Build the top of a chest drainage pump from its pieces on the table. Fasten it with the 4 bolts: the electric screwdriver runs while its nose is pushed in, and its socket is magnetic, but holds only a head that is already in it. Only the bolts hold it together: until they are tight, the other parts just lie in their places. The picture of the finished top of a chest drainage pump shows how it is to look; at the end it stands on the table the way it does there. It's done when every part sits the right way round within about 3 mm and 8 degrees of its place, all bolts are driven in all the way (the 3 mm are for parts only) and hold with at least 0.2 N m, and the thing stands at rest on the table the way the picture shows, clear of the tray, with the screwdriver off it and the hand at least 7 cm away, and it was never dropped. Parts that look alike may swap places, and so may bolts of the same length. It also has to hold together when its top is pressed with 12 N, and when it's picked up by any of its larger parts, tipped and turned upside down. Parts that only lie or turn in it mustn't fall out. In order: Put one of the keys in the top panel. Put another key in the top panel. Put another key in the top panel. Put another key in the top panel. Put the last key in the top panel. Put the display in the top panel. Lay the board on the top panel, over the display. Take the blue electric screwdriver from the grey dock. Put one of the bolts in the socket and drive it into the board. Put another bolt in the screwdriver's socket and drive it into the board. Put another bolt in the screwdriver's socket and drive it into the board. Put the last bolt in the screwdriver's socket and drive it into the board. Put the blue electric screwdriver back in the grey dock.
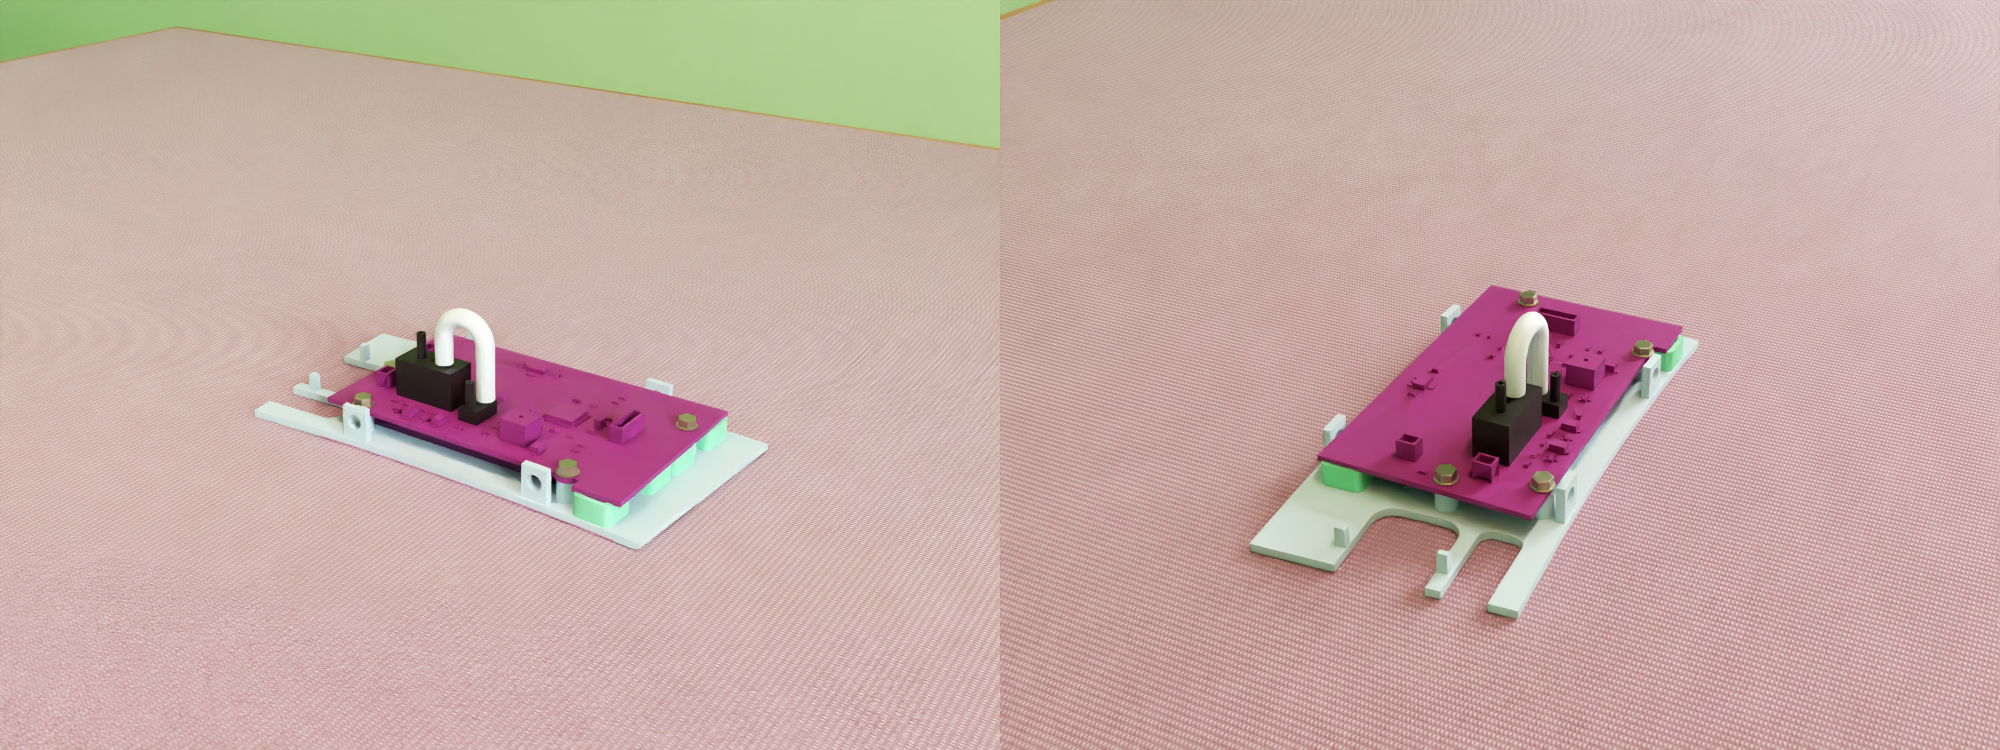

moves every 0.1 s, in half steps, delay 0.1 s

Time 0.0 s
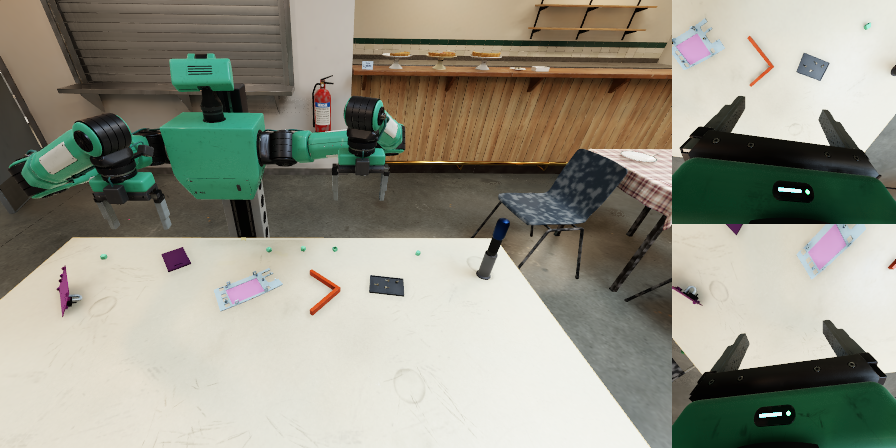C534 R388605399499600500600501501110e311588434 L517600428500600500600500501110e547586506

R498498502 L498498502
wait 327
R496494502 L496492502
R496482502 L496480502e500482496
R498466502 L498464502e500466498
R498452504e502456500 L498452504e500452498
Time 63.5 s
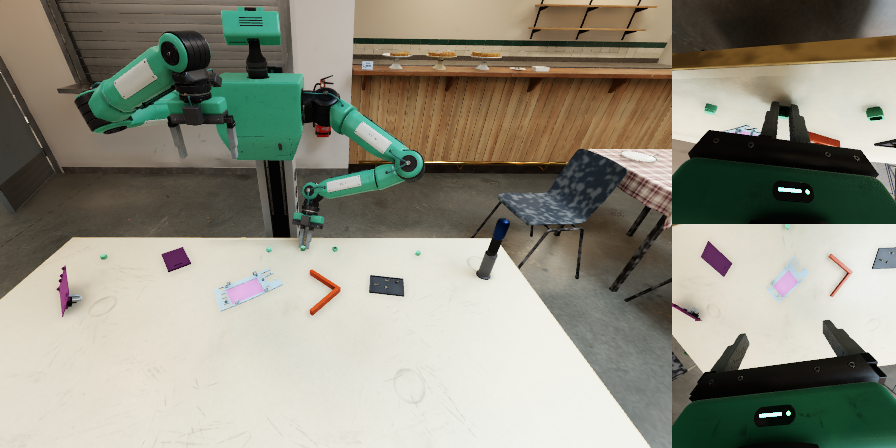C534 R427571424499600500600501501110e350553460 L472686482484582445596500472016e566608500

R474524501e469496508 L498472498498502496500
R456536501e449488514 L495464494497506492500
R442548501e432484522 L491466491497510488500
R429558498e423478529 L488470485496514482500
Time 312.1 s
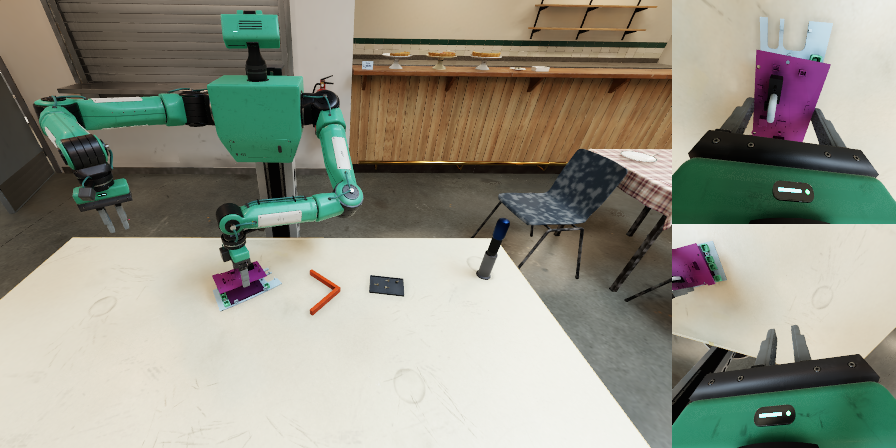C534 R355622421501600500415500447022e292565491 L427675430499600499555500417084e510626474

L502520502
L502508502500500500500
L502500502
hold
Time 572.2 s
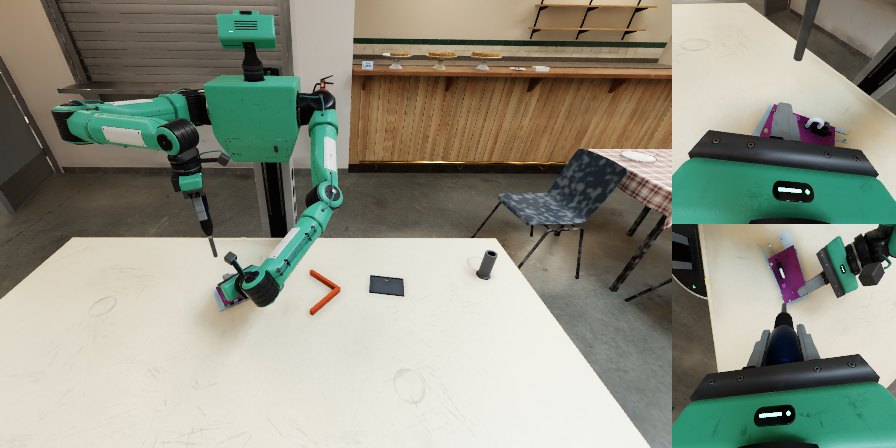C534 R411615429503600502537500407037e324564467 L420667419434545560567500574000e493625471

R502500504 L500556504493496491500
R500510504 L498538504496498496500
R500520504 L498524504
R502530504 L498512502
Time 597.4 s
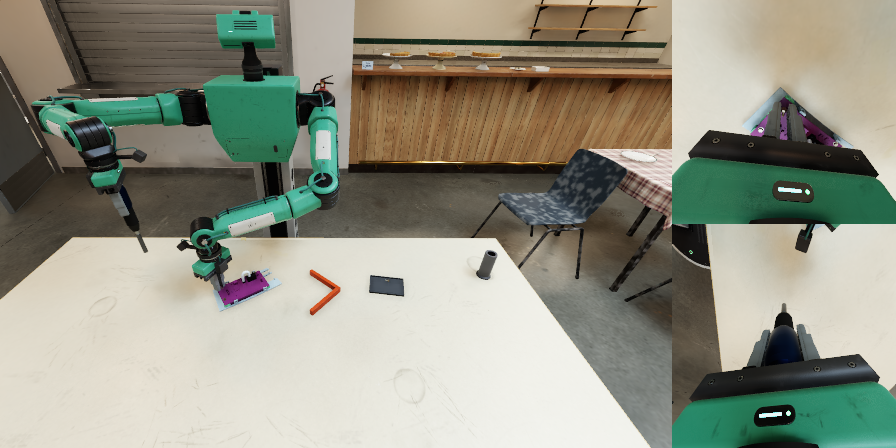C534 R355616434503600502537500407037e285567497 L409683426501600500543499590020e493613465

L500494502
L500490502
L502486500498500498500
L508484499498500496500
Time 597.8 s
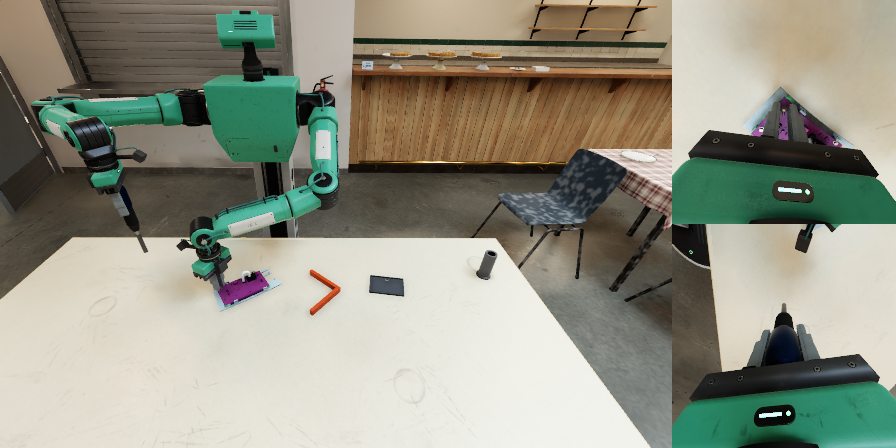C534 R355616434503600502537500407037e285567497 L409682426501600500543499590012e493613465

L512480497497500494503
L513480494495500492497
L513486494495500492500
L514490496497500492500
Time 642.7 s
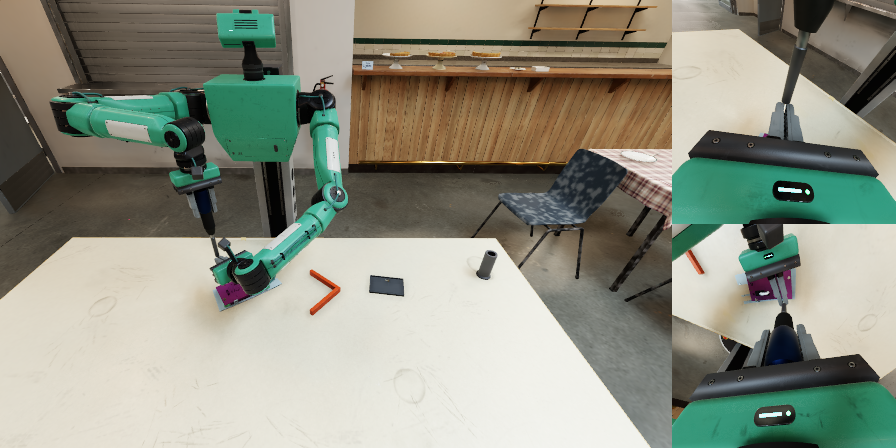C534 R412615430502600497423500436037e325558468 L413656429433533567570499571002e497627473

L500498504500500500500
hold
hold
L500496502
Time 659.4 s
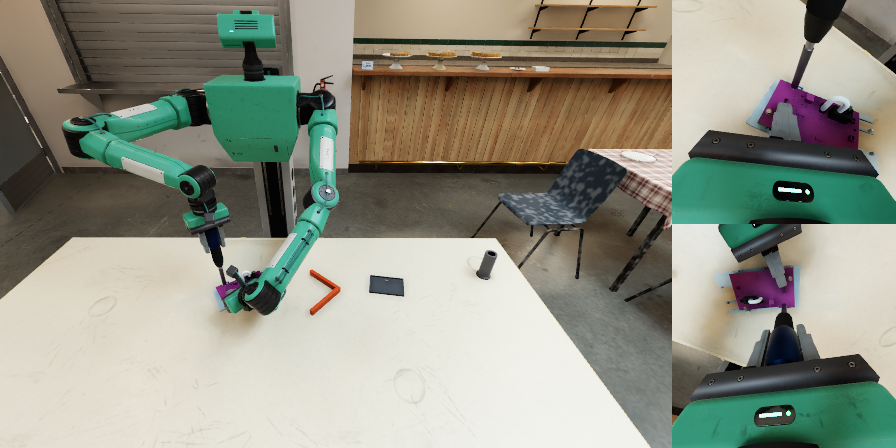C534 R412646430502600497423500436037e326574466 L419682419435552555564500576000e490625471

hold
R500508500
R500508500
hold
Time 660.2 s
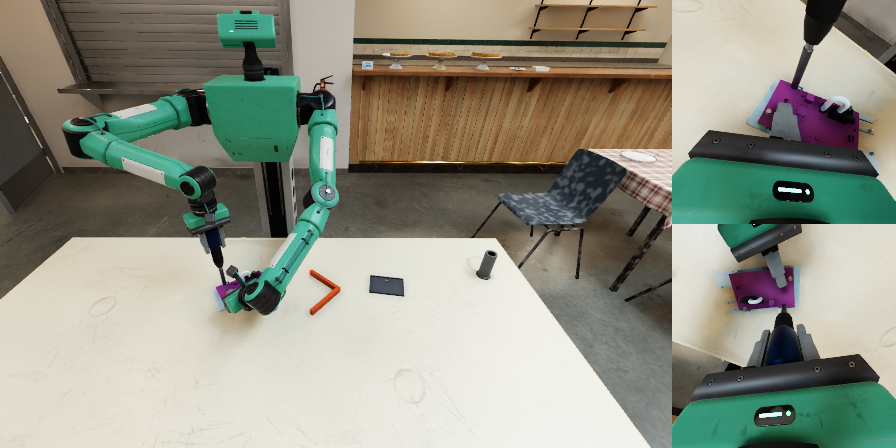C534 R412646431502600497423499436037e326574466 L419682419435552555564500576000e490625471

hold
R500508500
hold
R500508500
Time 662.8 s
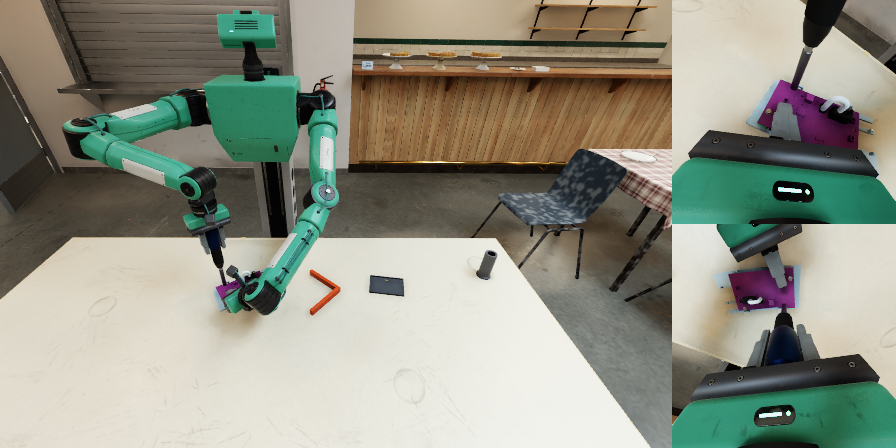C534 R412647430502600497423499436037e326574466 L419682419435552555564500576000e490625471

R500492502
R498484502
R498474504
R500452504
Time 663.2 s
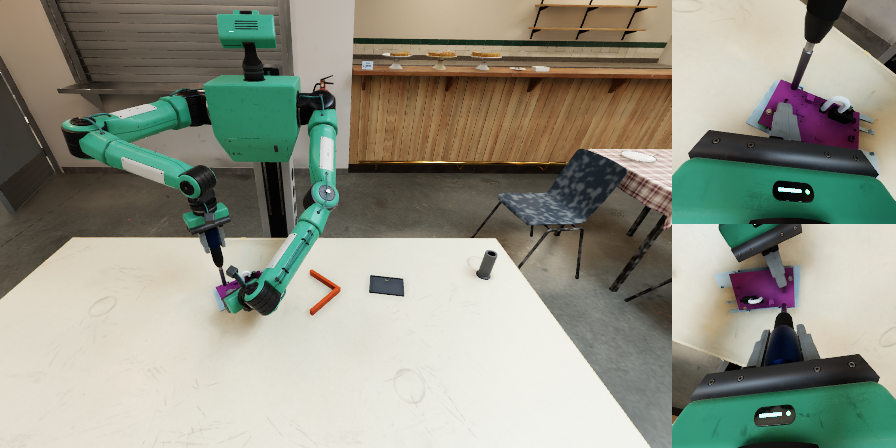C534 R412646431502600497423500436037e326574466 L419682419435552555565500576000e490625471

R503442506
R502448504
R502462502
R500476500
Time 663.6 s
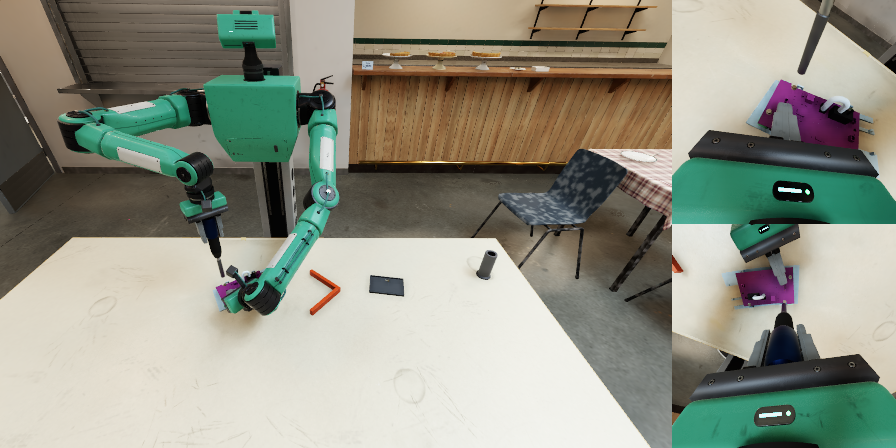C534 R412636431502600497423500436037e325569466 L419682419435552555564500576000e490625471

hold
hold
hold
R502498502
hold
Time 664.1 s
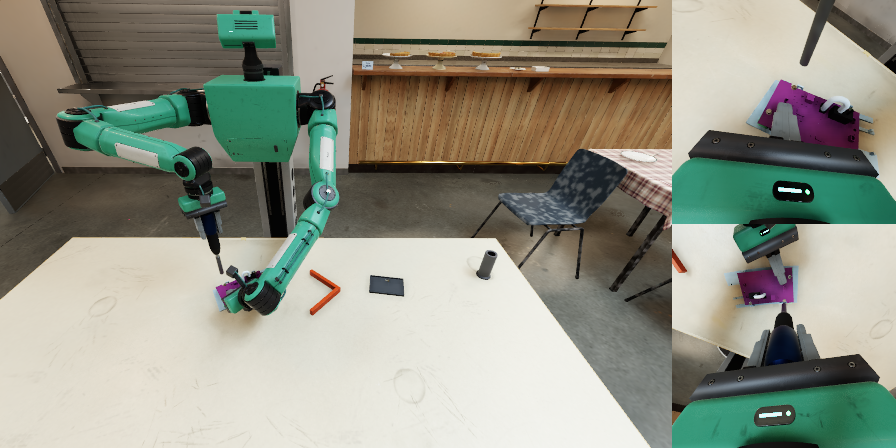C534 R412634431502600497423500436037e325568467 L419682419435552555564500576000e490625471

hold
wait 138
L501504506
L503500506
L504492504
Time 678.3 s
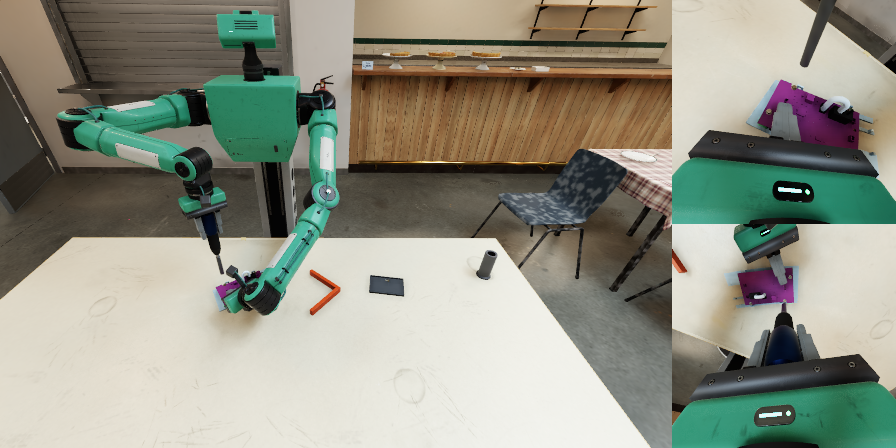C534 R412634431502600497423500436037e325568466 L419682419435552555564500576000e491625471

L508482499
L511464493
L517452490
L521442490498502500500
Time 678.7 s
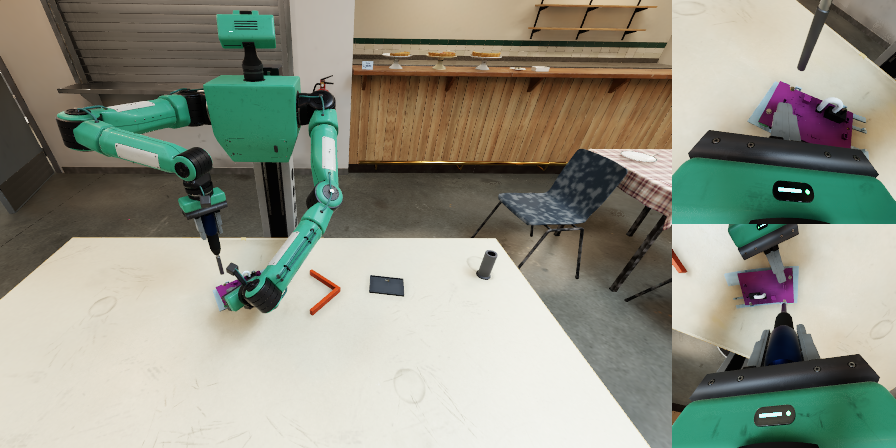C534 R412634431502600497423500436037e325568466 L420679418435553555564500576000e493625471

L527442491494504501500
L530448497490506503500
L537462504485510506500
L541480509479516508500
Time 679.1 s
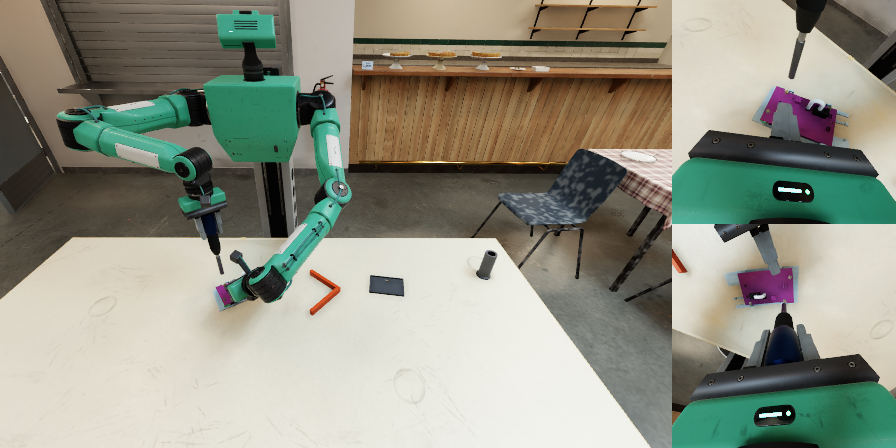C534 R412634431502600497423500436037e325568467 L426667416436555554567504574000e500621470

L544492513473518509514
L548500513471520509506
L550504513471522509500e543496509
L552506512471524509493
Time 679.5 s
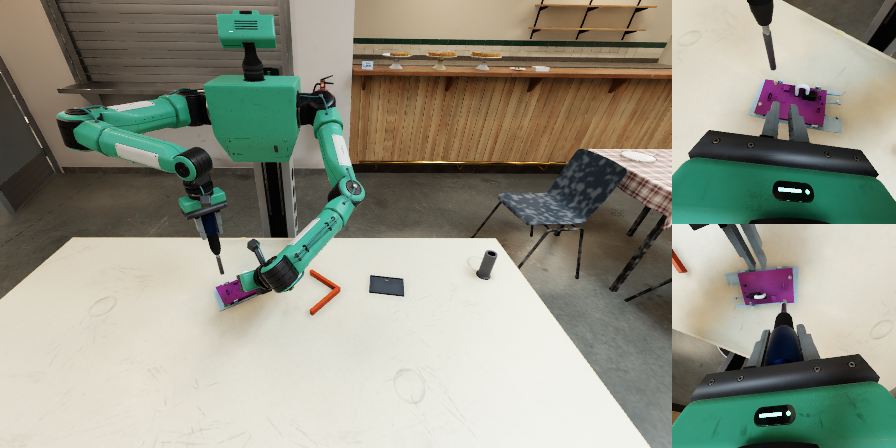C534 R412634431502600497423500436037e325568467 L436666418440561551575522562014e511622472

L550506513473524509500
L548506513473524507500
L548508513473524507497
L550506513473524507500
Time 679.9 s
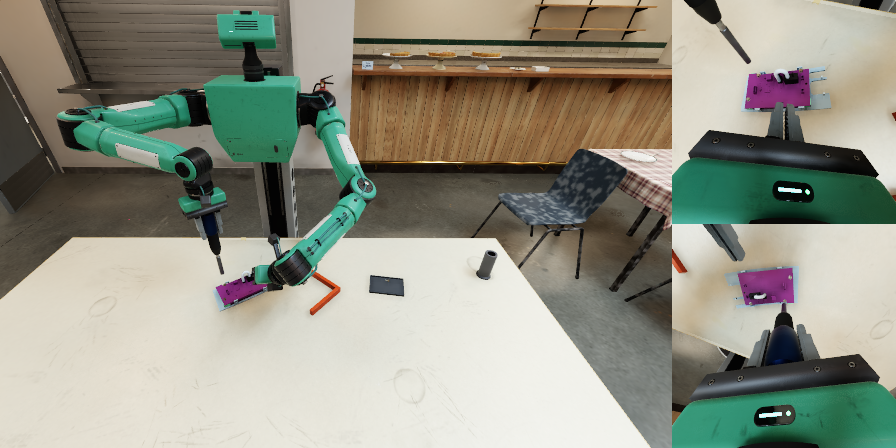C534 R412634431502600497423500436037e325568467 L446667420444568548582538542005e520622475

L550504513473524507503
L548500515473526507500
L548500517475526507503
L550502517474526505500
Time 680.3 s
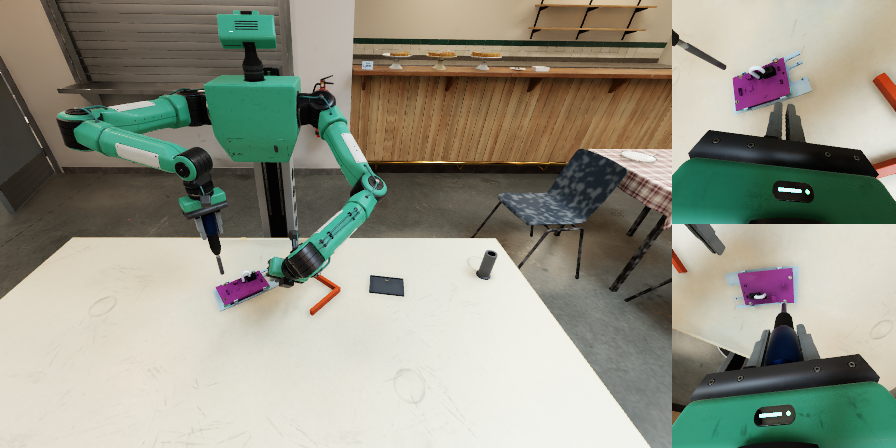C534 R412634431502600497423500436037e325568467 L455668422448573544585547522006e529622479

L550506515476526505500
L550506515476528505500e534490514
R498496502 L550506513476530505500
L552502512476530505500
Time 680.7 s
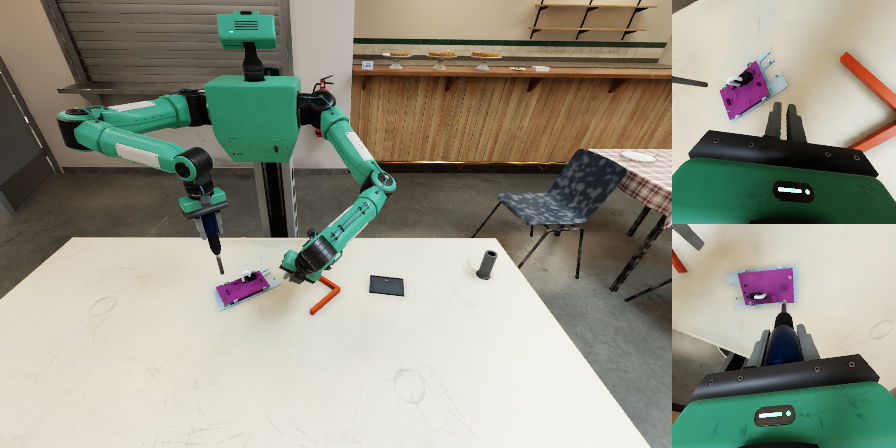C534 R412634431502600497423500436037e325568467 L467670425454580539585553493009e538621484

L550500513476528503500
L550500513476528503500
L550500513478530502500
L550502513478532502500
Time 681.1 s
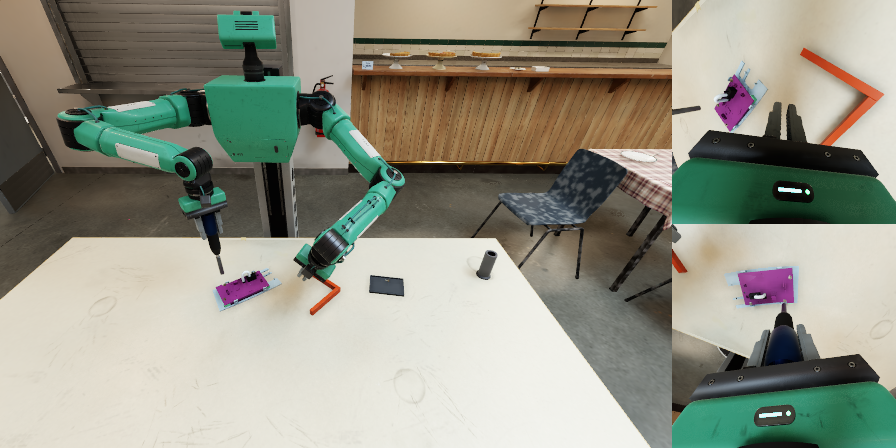C534 R412634431502600497423500436037e325568467 L478670427459585534579551466009e546619488

L546502513480530502500
L548504513480530502500
L547504511480532500500
L549504509480532500500
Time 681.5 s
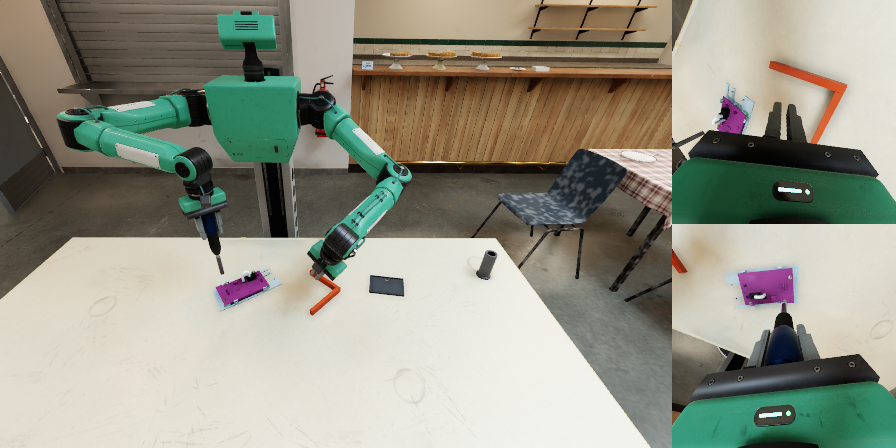C534 R412634431502600497423500436037e325568467 L488671429465589530567546442009e552617493

L547504509480532500500
L549504511482532500500
L550504513482534498500e524484519
L548504513482532498500
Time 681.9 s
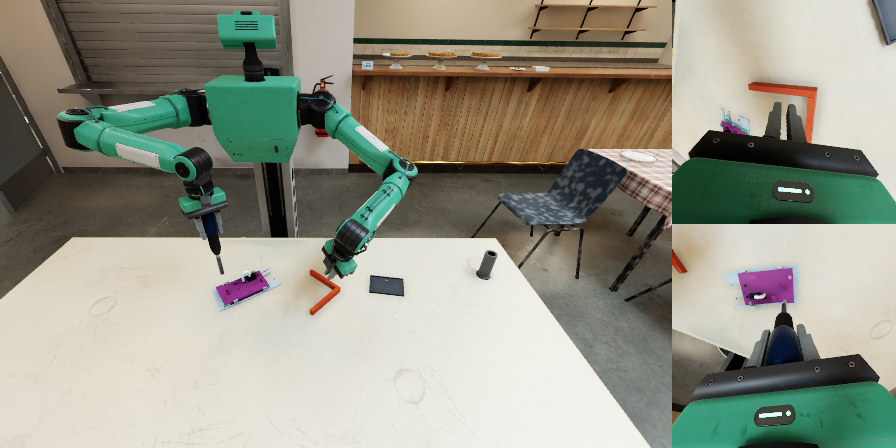C534 R412634431502600497423500436037e325568467 L498673431471592525551537422009e558615498

L548504513482532498500
L550504515484534498500
L550504515486534498500
L550502513486534498500
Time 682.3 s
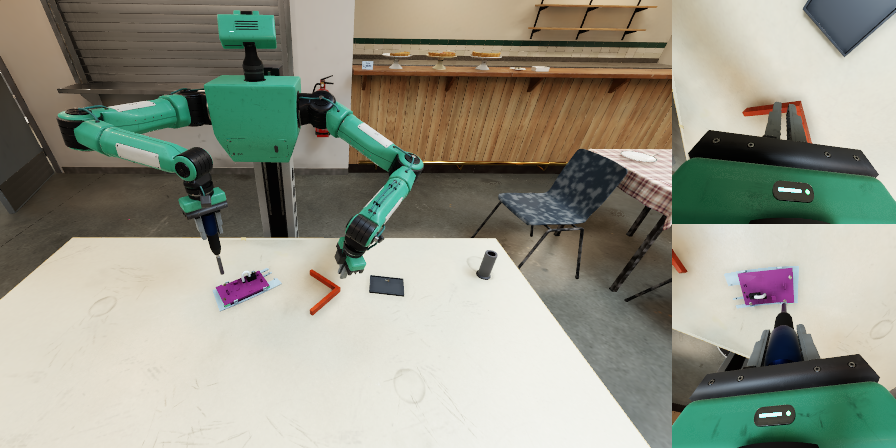C534 R412634431502600497423500436037e325568467 L508674433477595520533527410009e564612504

L549502511485534496500
L547502511485534496500
L550502513485534496500
L548502513487534495500
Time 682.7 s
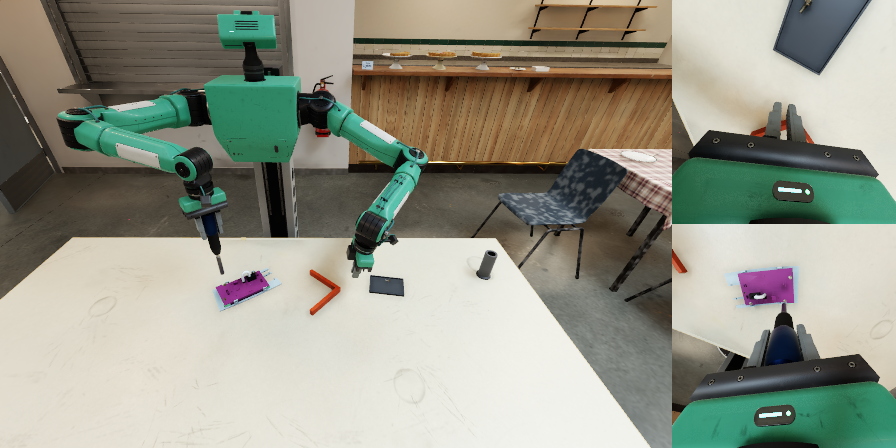C534 R412634431502600497423500436037e325568467 L519675435484598514507515401009e569609510

L548500515487536493500
L550500513487536493500
L554500512489534493500
L552500512489534493500
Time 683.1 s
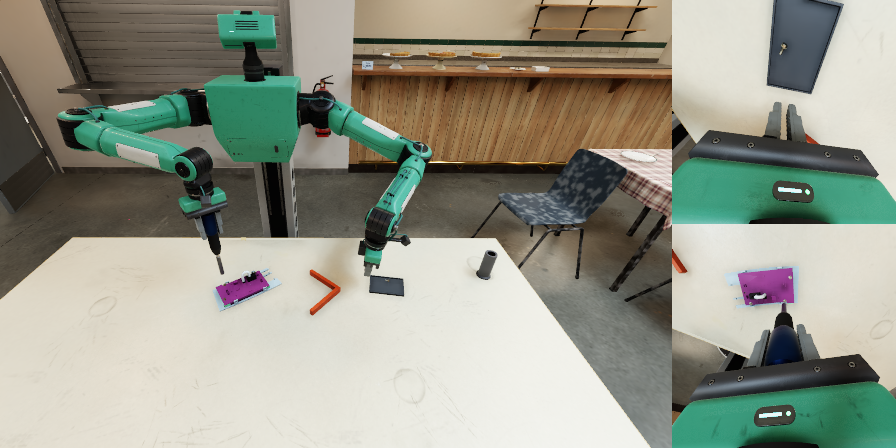C534 R412634431502600497423500436037e325568467 L529676437490599509485507401009e574606516

L550500513489534493500
L546502513491534493500
L542506511493530493500
L533512508493524493500
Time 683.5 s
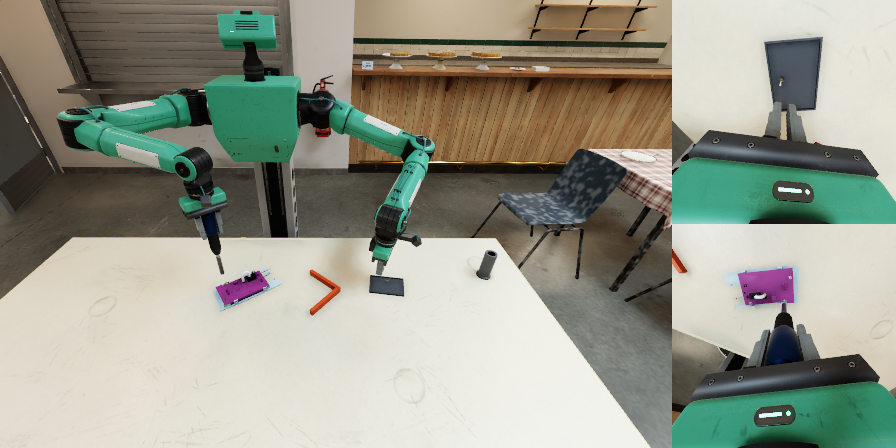C534 R412634431502600497423500436037e325568467 L541677440497600503459501409009e577602522

L521514506496516496500
L511514505498510498500
L502512502
L498506502e497498492
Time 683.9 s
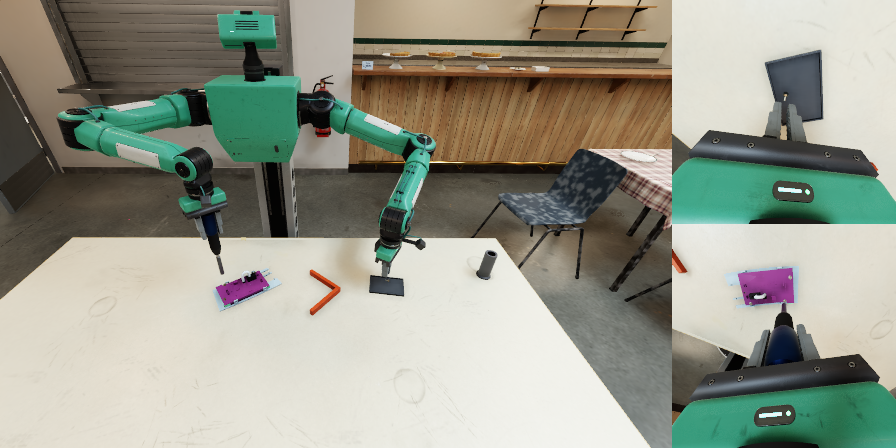C534 R412634431502600497423500436037e325568467 L545680440499600501449500414009e579602524

hold
hold
hold
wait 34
L500500500500504498500
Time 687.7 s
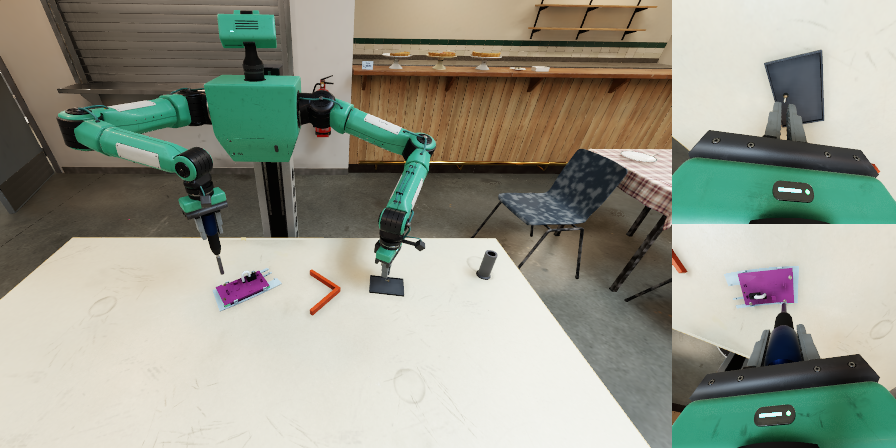C534 R412634431502600497423500436037e325568467 L545681440499600500449500414009e579601524

L504502498500508498505
L507506493500514500500
L513508490498520500500
L513512490498522500500
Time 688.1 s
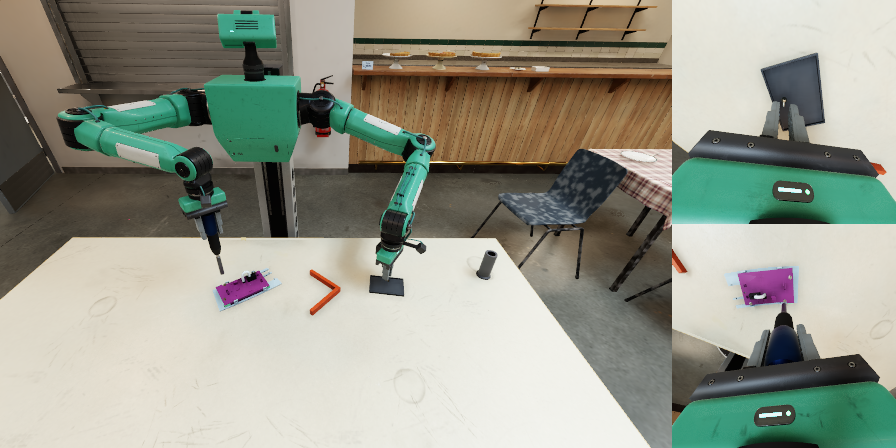C534 R412634431502600497423500436037e325568467 L546682439500600501443500418014e578602523

L511512495500520500500
L506512497500512500500
L502510500500506500503
L498508502
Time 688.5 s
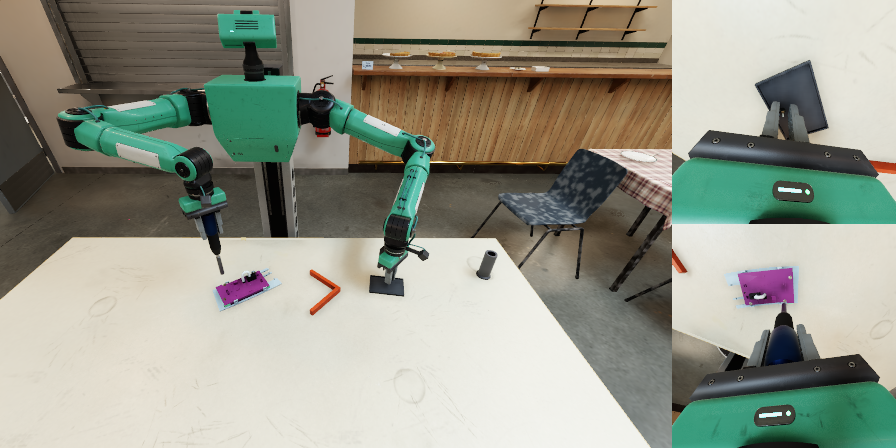C534 R412634431502600497423500436037e325568467 L549685438500600500434500425014e578603522

L498504502500500498495
hold
hold
L498496502500500500488
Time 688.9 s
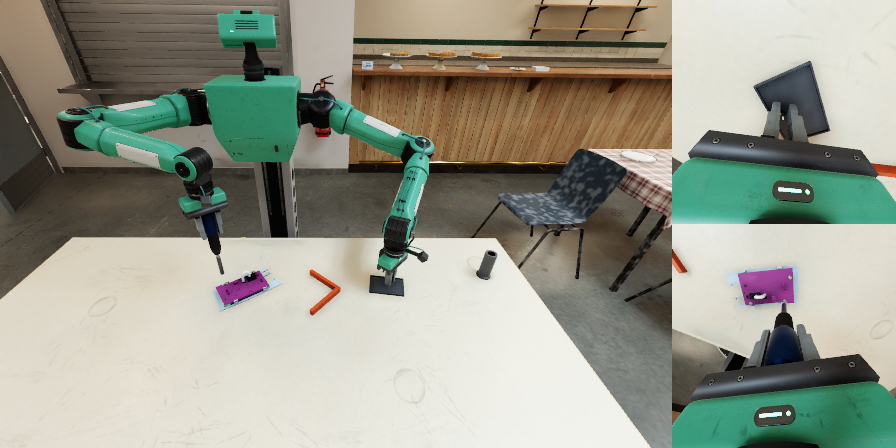C534 R412634431502600497423500436037e325568467 L549686438500600500434501425012e577603522

hold
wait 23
L498494502
L498492502
L500488498
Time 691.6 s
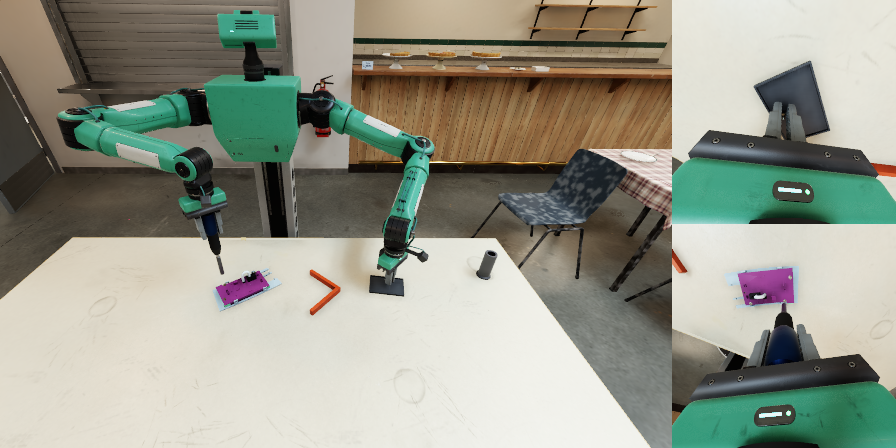C534 R412634431502600497423500436037e325568467 L549686438500600501434501425008e577603522

L497486494
L497490488
L498496484
L499502488
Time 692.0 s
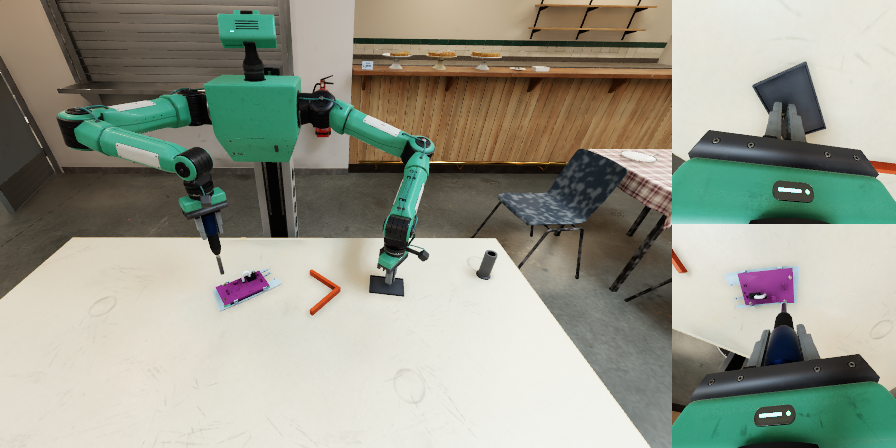C534 R412634431502600497423500436037e325568467 L548684436500600500434500425008e577603521

L497506494
L498506500498500500500
L500504502
hold
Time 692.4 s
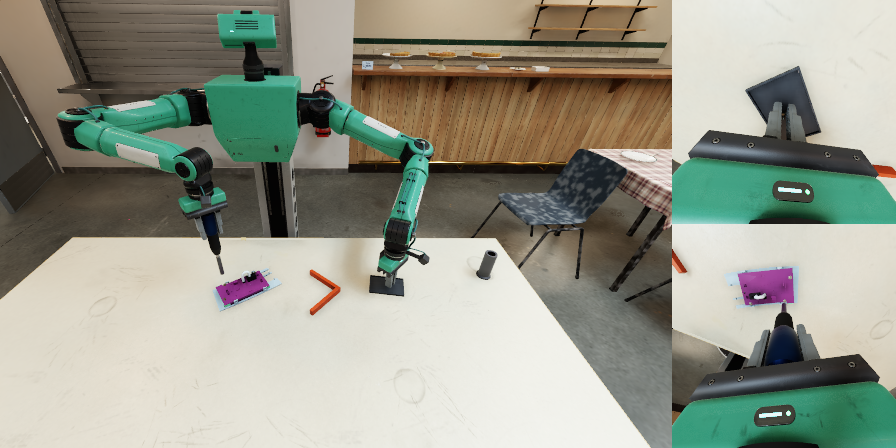C534 R412634431502600497423500436037e325568467 L548686434500600500434500425008e576604519

L498498502
hold
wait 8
L498496502500500500514
L498498502500500500504
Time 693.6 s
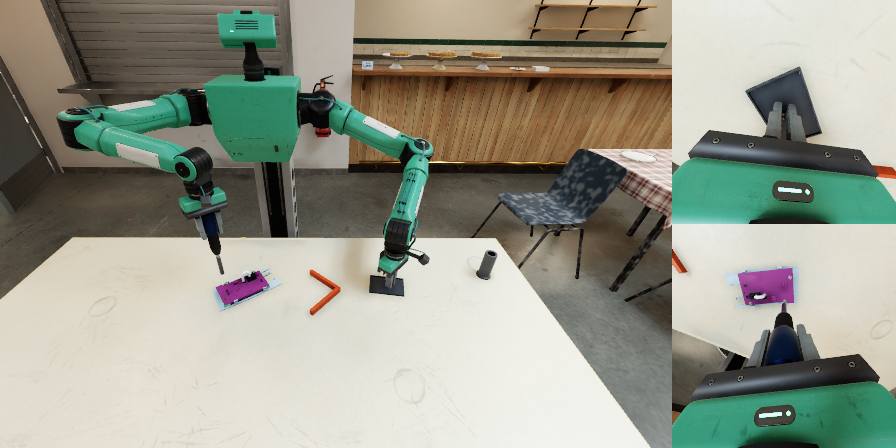C534 R412634431502600497423500436037e325568467 L549686434500600500434500425008e576604520

hold
L498494502
L498488500
L496476500
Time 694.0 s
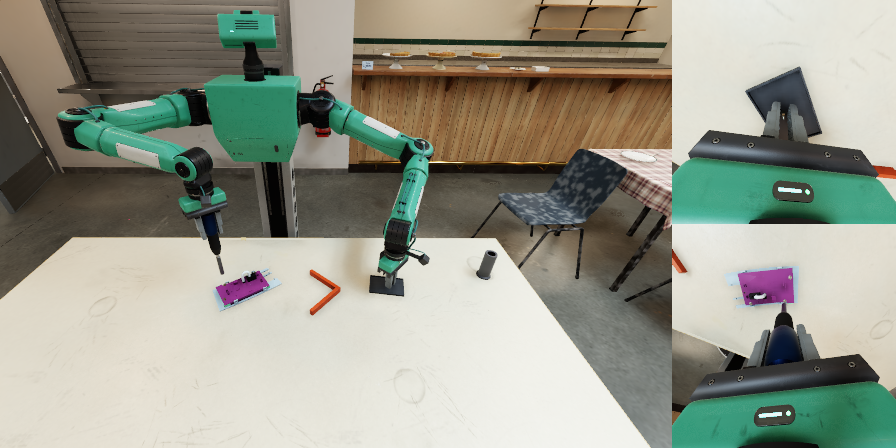C534 R412634431502600497423500436037e325568467 L548686434500600500434500425012e576604520

L496466502
L494460505502500502500
L493460507502500504497
L489470511505500506506
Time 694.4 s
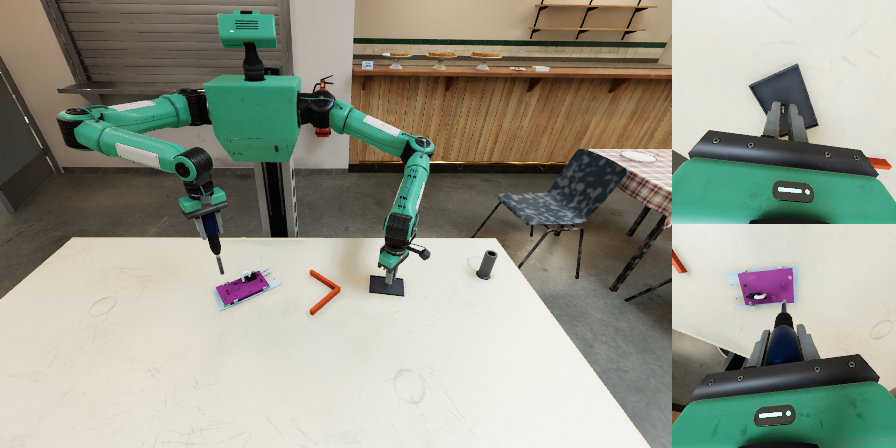C534 R412634431502600497423500436037e325568467 L548680434499600500434500425012e577602520

L485486514507500507500
L485504514507500507500
L485514512505500506500
L491518507
